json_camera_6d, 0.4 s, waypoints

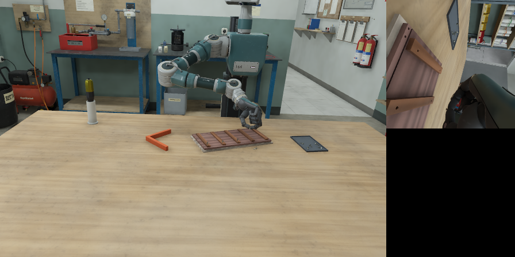R 239 1 1227, -24 83 -51, 96 14 -23, 0, tips 18 40 106, 19 53 108, 6 44 71, -10 41 63, -22 40 57. Base. Camera 527, 4 -92 -38
{"arm": {"position": [0.239, 0.001, 1.227], "rotation": [0.121, 0.546, 0.829, 0.963, 0.138, -0.231], "gripper": 0.000, "thumb": [0.018, 0.040, 0.106], "index": [0.019, 0.053, 0.108], "middle": [0.006, 0.044, 0.071], "ring": [-0.010, 0.041, 0.063], "little": [-0.022, 0.040, 0.057]}, "base": [0.000, 0.000, 0.000]}

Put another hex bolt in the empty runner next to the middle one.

{"arm": {"position": [0.248, 0.032, 1.220], "rotation": [0.059, 0.648, 0.759, 0.974, 0.129, -0.185], "gripper": 0.000, "thumb": [0.018, 0.041, 0.105], "index": [0.019, 0.051, 0.107], "middle": [0.006, 0.044, 0.071], "ring": [-0.010, 0.041, 0.063], "little": [-0.021, 0.040, 0.057]}, "base": [0.000, 0.000, 0.000]}
